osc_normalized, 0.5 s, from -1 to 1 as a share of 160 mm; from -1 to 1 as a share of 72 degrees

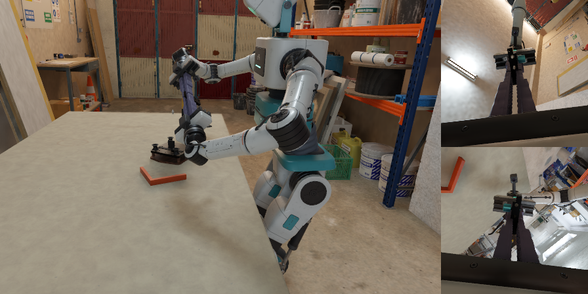R 410 82 290, -12 89 -43, -64 26 72, 8. L 406 106 278, 13 -88 46, 64 -28 -72, 9. Base. Camera 381 1245 491, -8 -94 -32, -100 7 4

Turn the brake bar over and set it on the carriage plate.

[0.000, 0.000, 0.000, 0.000, 0.000, 0.000, 1.00, 0.000, 0.000, 0.000, 0.000, 0.000, 0.000, 0.63, 0.000, 0.000, 0.000]
